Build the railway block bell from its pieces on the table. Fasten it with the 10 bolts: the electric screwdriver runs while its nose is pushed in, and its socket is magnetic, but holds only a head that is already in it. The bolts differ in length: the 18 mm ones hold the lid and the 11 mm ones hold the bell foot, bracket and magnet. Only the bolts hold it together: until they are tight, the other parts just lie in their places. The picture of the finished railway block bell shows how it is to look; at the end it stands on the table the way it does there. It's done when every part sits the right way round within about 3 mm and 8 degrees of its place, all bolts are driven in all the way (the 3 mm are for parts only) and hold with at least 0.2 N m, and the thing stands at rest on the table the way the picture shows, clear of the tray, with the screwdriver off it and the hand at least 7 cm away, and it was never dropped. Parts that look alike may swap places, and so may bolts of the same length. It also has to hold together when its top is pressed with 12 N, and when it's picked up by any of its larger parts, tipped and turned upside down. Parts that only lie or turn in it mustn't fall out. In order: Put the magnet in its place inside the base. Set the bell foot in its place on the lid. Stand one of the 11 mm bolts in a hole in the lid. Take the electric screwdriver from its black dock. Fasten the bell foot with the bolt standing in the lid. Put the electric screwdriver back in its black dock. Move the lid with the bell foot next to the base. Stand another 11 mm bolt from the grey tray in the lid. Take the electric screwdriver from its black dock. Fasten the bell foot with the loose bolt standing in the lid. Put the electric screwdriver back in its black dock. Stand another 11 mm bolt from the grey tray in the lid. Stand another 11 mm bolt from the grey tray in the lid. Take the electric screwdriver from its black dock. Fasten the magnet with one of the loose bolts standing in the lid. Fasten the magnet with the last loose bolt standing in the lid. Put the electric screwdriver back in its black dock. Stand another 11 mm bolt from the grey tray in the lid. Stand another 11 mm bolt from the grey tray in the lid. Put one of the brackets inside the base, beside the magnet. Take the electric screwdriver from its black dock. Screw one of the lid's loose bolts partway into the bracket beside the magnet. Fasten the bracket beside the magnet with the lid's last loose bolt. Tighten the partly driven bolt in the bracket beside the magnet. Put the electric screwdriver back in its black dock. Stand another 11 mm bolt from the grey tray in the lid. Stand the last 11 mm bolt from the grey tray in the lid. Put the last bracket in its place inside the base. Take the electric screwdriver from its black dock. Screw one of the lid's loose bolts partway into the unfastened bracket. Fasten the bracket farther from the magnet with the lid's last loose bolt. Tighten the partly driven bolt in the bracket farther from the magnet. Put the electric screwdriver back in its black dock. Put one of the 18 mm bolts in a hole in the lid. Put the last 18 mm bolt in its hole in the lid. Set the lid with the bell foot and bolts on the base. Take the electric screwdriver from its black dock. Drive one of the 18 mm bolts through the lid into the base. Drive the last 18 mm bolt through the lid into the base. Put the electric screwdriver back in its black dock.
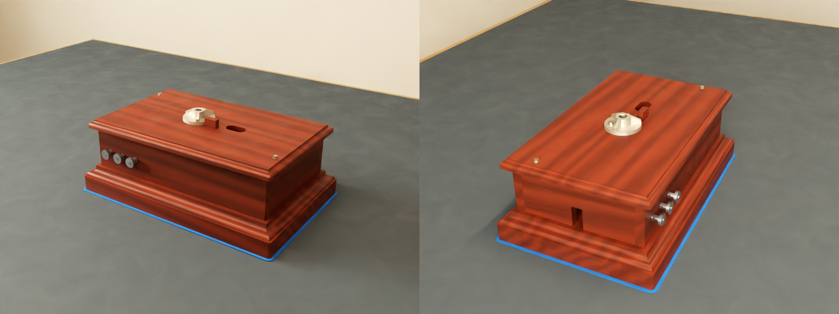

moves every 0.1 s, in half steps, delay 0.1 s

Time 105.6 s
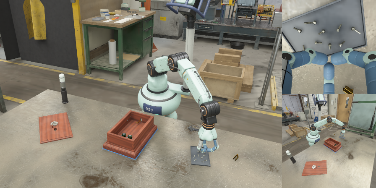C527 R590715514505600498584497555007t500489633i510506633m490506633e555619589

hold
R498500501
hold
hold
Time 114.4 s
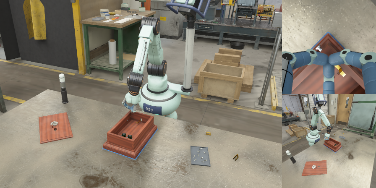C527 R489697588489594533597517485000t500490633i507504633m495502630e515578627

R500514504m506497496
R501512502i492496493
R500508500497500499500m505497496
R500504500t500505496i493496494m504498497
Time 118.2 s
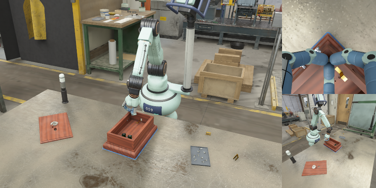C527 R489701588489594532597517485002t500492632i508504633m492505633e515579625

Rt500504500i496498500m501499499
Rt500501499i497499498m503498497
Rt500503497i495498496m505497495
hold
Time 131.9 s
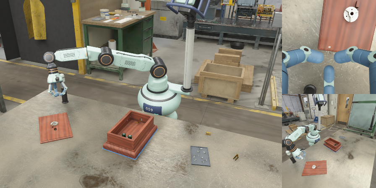C527 R370687614517594471401517497020t500482632i515509633m485509633e444633650

R500492500
R500498500
hold
hold
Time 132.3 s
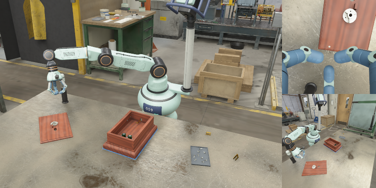C527 R370685614517594471402517497020t500482632i515509633m485509633e444633650

hold
Rt500500501i501500501m499500500
Rt500491508i508505507m492505507
Rt500473515i526515515m474515515
Rt500455515i543525515m457525515
Rt500448507i543525508m457525508
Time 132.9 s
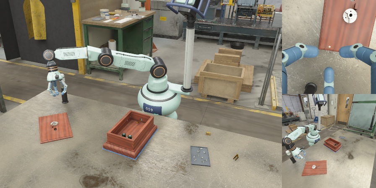C527 R370685614517594471402517497071t500457647i538522647m462522648e444633650

Rt500466500i533519499m467519499
Rt500479497
hold
hold
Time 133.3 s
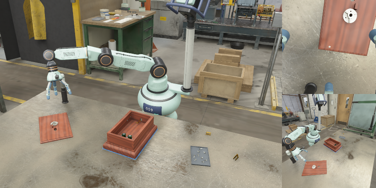C527 R370685614517594471402517497142t500419647i570540647m430540647e444633650

Rt500498500
Rt500500499
Rt500501500 B500496500
Rt500501500 B500490500
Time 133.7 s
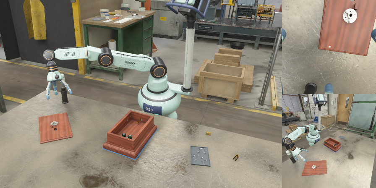C527 R370685614517594471401517497142t500418647i570541647m430541647e443633650

B500484500
B500478500
B500473500
B500469500
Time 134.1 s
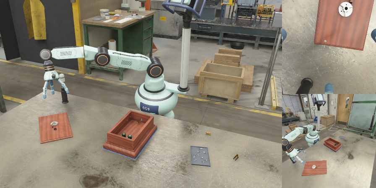C527 R361685618517594471401517497142t500418647i570541647m430541647e435633654

B500467500
B500466500
B500467500
B501468500
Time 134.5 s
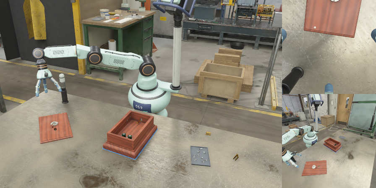C527 R347685624517594471402517497142t500418647i570541647m429541647e421633659

B501470500
B500474500
B500479500
B500484500
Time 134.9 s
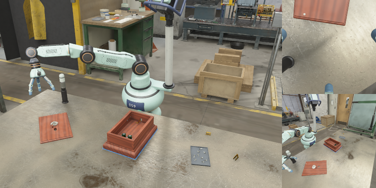C527 R336686628517594471402517497142t500418647i570541647m429541647e410633664

B500490500
hold
hold
hold
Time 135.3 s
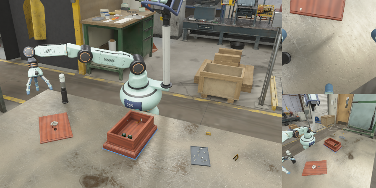C527 R334685629517594471402517497142t500418647i570541647m429541647e408633665

hold
hold
hold
hold
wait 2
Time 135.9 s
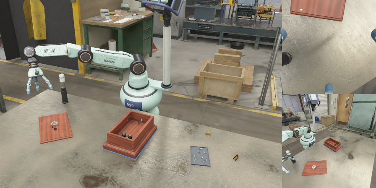C527 R334685629517594471402517497142t500418647i570541647m429541647e408633665

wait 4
Rt500501500i499500500m501500500
R500490500t500503501i495497502m504498502
R503478501501498502500t500507502i490494503m510494503
R516468501504496503500t500514504i481489505m519489505
R537464502504492504500t500522504i471483504m529483504
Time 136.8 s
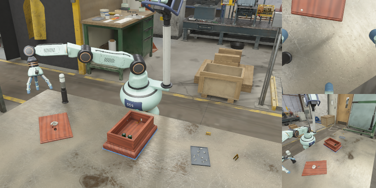C527 R334683629517595472401516497134t500423648i564537649m436537649e410628664

R551462503506490508500i478487502m522487502
R563462509509488509500t500517500i478488499m521488499
R569464512509488509500t500508498i491495498m509495498
R565466519511488508500t500491496i507504495m494504495
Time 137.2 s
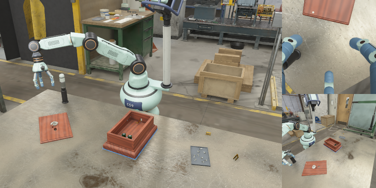C527 R346674630513597478401511489076t500446651i536521651m463521651e425602661

R557468525511490508500t500491496i502501496m499500496
R547468532512492505500t500505497m500500497
R542466544512494505500t500513498i495497498m505497498
R536462558514498506500t500514499m504498499
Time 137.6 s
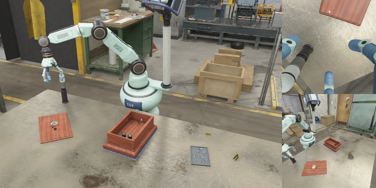C527 R358667637508599486402506483078t500445647i537522647m463521647e439588662

R530460568514502506500t500512500i497498500
R523464569513504504500t500502500i496498500m504498500
R514472563511506504500t500508499i487492497m513492497
R506484553509506504500t500516496i478487493m522487493
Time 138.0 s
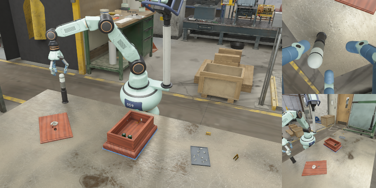C527 R364659652503600495401502485064t500456647i533519646m467519646e448581666

R503494541508504503500t500519495i478487491m522487491
R500504527505502502500t500499501i510506503m490506503
R500508513503502501500t500491503
R500506504
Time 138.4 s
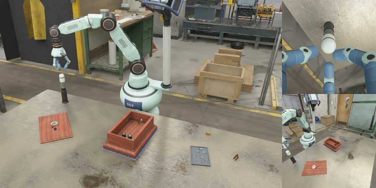C527 R365659660501600499401501488037t500468645i520512643m480512643e449579667

hold
hold
hold
hold
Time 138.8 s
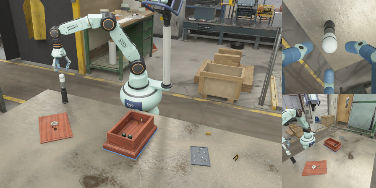C527 R365659660501600500401501488062t500461647i534519647m467519647e449580667

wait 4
R500502500
R498512501
R497526504503500501500
R498544505
R498560505501500502500
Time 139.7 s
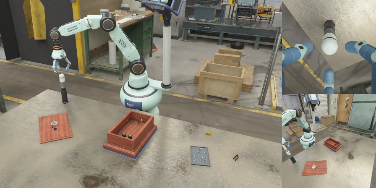C527 R364665661501600501401501488062t500461647i534519647m467519647e448580667

R496568502
R498570501
R500568500
R500562500
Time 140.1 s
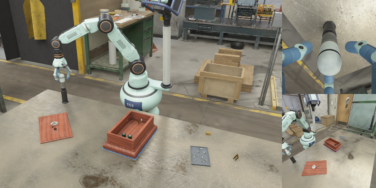C527 R364680661500600501401500488062t500461647i534519647m467519647e444583666

R500552500
R500542500
R500530500
R500520500
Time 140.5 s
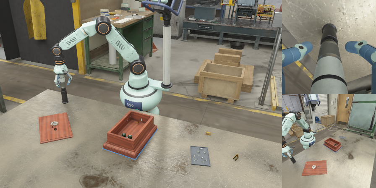C527 R364690661500600501401500488062t500461647i534519647m467519647e440586666

R500510500
R500502500
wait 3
R500500500
R500502500
hold
